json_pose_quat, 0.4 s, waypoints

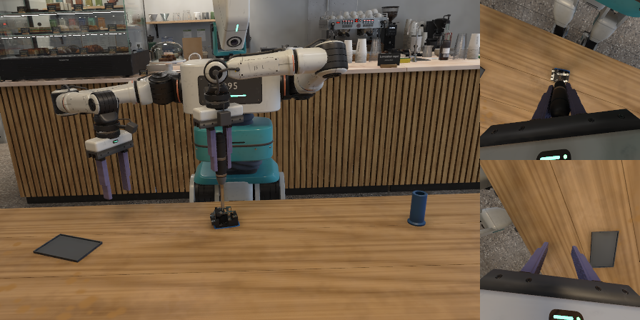R 361 -331 108, 0 1 -100, 87 -50 0, 60. L 373 -22 182, -1 -1 -100, -50 86 0, 31. Base. Camera 1406 72 552, -94 -4 -33, -3 100 -4
{"right": {"position": [0.361, -0.331, 0.108], "rotation": [0.003, -0.866, -0.499, -0.001], "gripper": 0.060}, "left": {"position": [0.373, -0.022, 0.182], "rotation": [0.003, 0.260, -0.965, 0.002], "gripper": 0.031}, "base": [0.000, 0.000, 0.000]}

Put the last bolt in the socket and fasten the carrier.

{"right": {"rotation": [0.005, -0.866, -0.501, -0.005]}, "left": {"position": [0.373, -0.022, 0.180], "rotation": [0.004, 0.261, -0.965, 0.004], "gripper": 0.020}}
